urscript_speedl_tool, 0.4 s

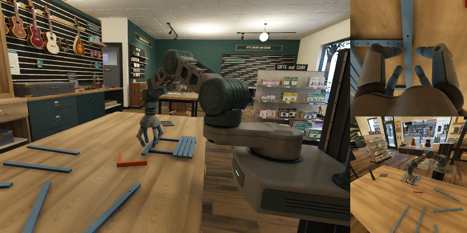R -125 359 963, 0 100 1, -57 -1 82, 56, tips 0 -37 157, 37 0 157, 0 37 157, -37 0 157. Base. Camera 398, 1 21 98, 100 -4 0

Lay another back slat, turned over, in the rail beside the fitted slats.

speedl(in_tool([-0.027, 0.026, -0.035, 0.02, 0.00, -0.23]), a=5)
rq_move(166)
set_thumb([0.000, 0.000, 0.000])
set_index([0.000, 0.000, 0.000])
set_middle([0.000, 0.000, 0.000])
set_ring([0.000, 0.000, 0.000])
set_base([0.000, 0.000, 0.000])
